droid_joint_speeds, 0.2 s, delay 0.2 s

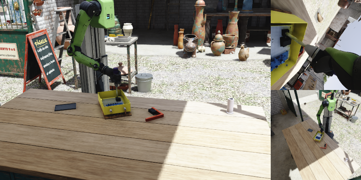R joints -16 23 95 -1 -70, 497 -335 951, 80 -58 -15, 56 81 -17, 0, tips 37 65 102, 20 35 71, 5 34 70, -9 30 66. Torso joints 861. Base. Camera 1752 -1647 1590, -60 71 -37, 77 63 -3

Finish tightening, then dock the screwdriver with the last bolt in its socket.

[0.00, 0.00, 0.00, 0.00, 0.00, 1.00, 0.000, 0.000, 0.000, 0.000, 0.000, 0.000, 0.007, 0.000, 0.000, 0.000, 0.000, 0.000, 0.000, 0.000, 0.000, 0.00]
